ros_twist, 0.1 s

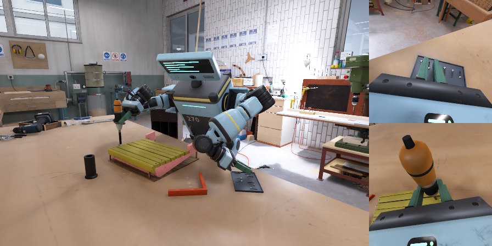R 659 -102 951, 83 0 -56, 0 -100 0, 35. L 483 460 794, -48 72 -50, 84 55 0, 13. Base. Camera 1240 719 1153, -78 -59 -22, -60 80 0

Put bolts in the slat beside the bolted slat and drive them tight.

right_twist: {linear: {x: -0.003, y: -0.029, z: 0.000}, angular: {x: 0.00, y: 0.00, z: 0.00}}
right_gripper: {position: 0.000}
left_twist: {linear: {x: 0.000, y: 0.000, z: 0.000}, angular: {x: 0.00, y: 0.00, z: 0.00}}
left_gripper: {position: 0.013}
cmd_vel: {linear: {x: 0.000, y: 0.000}, angular: {z: 0.00}}
